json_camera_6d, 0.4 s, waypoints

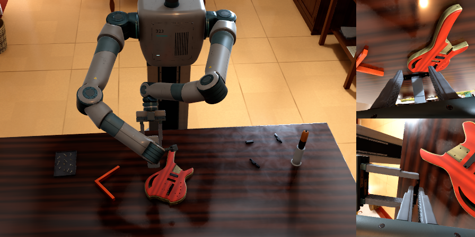R -113 140 1916, -8 3 100, 5 100 -2, 11. L -116 131 1934, 4 100 -2, 100 -4 8, 62. Base. Camera 1547, 3 -72 -69
{"right": {"position": [-0.113, 0.140, 1.916], "rotation": [0.996, -0.047, 0.078, 0.049, 0.998, -0.024], "gripper": 0.011}, "left": {"position": [-0.116, 0.131, 1.934], "rotation": [-0.077, 0.019, 0.997, 0.996, -0.039, 0.078], "gripper": 0.062}, "base": [0.000, 0.000, 0.000]}

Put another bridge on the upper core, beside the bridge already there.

{"right": {"position": [-0.113, 0.140, 1.915], "rotation": [0.996, -0.048, 0.078, 0.050, 0.998, -0.023], "gripper": 0.032}, "left": {"position": [-0.116, 0.131, 1.934], "rotation": [-0.076, 0.019, 0.997, 0.996, -0.040, 0.077], "gripper": 0.052}, "base": [0.000, 0.000, 0.000]}
